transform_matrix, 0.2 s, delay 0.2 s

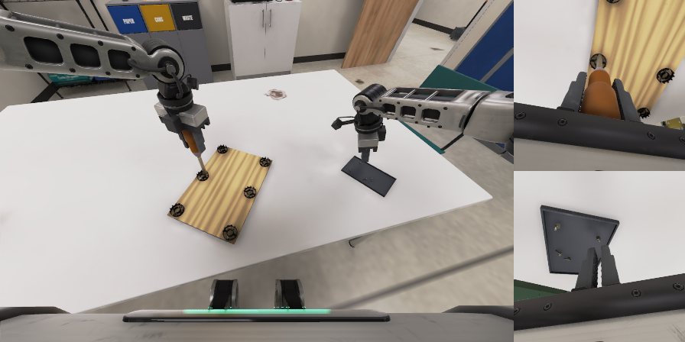R 512 -370 41, -11 -36 -93, 95 -31 0, 7. L 466 174 139, -1 1 -100, -40 -92 0, 37. Base. Head 0 52. Camera 114 0 471, 62 0 -79, 0 -100 0
right matrix: 0.290 0.950 -0.114 0.512 0.879 -0.312 -0.360 -0.370 -0.378 0.004 -0.926 0.041; gripper: 0.007
left matrix: 0.918 -0.396 -0.008 0.466 -0.396 -0.918 0.008 0.174 -0.011 -0.004 -1.000 0.139; gripper: 0.037
base: 0.000 0.000 0.000
head: -0.002 0.908

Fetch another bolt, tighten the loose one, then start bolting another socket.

right matrix: 0.290 0.950 -0.114 0.511 0.879 -0.312 -0.360 -0.371 -0.378 0.004 -0.926 0.036; gripper: 0.009
left matrix: 0.918 -0.397 -0.008 0.466 -0.397 -0.918 0.002 0.174 -0.008 0.001 -1.000 0.134; gripper: 0.027
head: 0.000 0.906
